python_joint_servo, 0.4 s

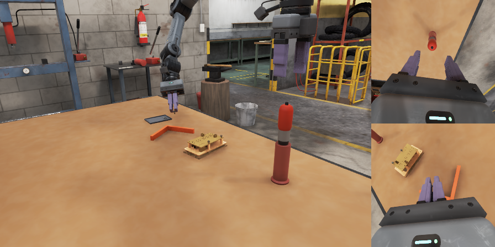R joints 17 57 -73 96 -11 1 -137, 356 -187 109, 33 64 -70, 83 -55 -11, 8. L joints 78 70 -103 135 -75 -20 -116, 287 300 303, 0 0 -100, -100 -3 0, 62. Torso joints 617. Base. Camera 819 714 400, -47 -82 -33, -86 51 -4
right.servo_j([0.304, 0.997, -1.267, 1.677, -0.198, 0.017, -2.398])
right.gripper.move(0.008)
left.servo_j([1.370, 1.216, -1.801, 2.350, -1.312, -0.340, -2.019])
left.gripper.move(0.062)
torso.move(0.617)
base.move(0.000, 0.000, 0.000)

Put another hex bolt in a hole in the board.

right.servo_j([0.249, 0.746, -1.283, 1.421, 0.029, 0.328, -2.595])
right.gripper.move(0.000)
